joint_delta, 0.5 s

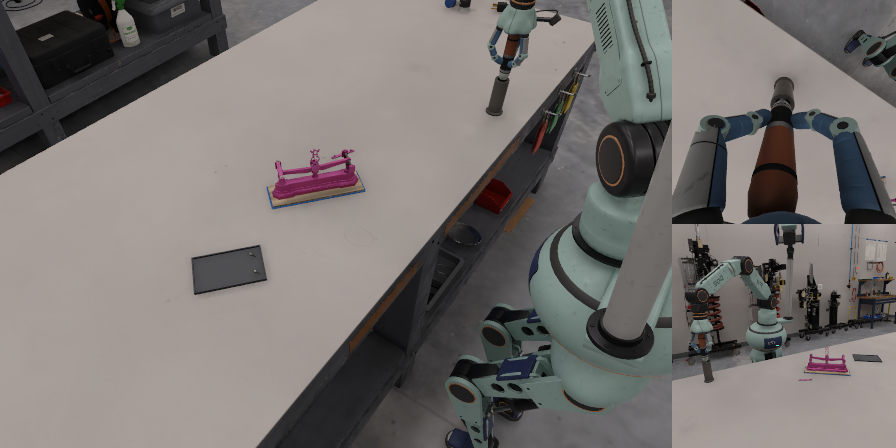R joints 51 41 75 7 57 -144, 366 -475 161, 0 -3 -100, 1 100 -3, 22, tips 0 -24 144, 14 8 142, -15 8 142. Torso joints 253. Base. Camera -11 782 836, 41 -55 -73, -80 -60 -1

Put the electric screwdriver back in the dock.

R499505502501492499485t498527485i483487488m526480476 B500500500
